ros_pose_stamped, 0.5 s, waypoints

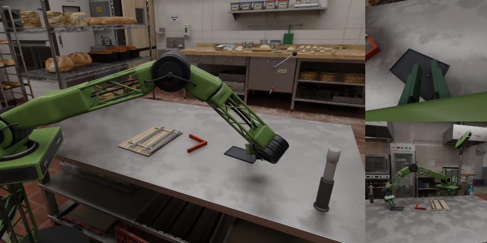R 1069 -83 43, 13 86 -49, 99 -15 0, 22. Base. Camera 555 -1001 601, 19 91 -38, 98 -21 -3
pose: {position: {x: 1.0688, y: -0.0833, z: 0.0430}, orientation: {x: -0.655, y: -0.560, z: -0.384, w: 0.332}}
gripper: {position: 0.0217}
base: {forward: 0.0000, left: 0.0000, turn_left: 0.000}

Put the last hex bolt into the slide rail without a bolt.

pose: {position: {x: 1.0688, y: -0.0840, z: 0.0399}, orientation: {x: -0.655, y: -0.560, z: -0.384, w: 0.330}}
gripper: {position: 0.0187}
base: {forward: 0.0001, left: -0.0001, turn_left: 0.000}
